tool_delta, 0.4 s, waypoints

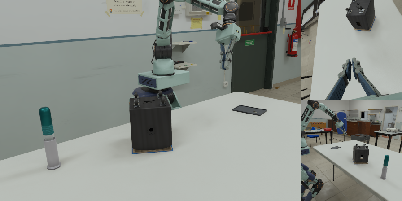R 315 183 1123, -22 80 -55, -63 31 71, 6. Base. Camera 1216, -1 28 96, 100 5 0

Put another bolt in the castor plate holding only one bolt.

R589542535528504459494 B500500500
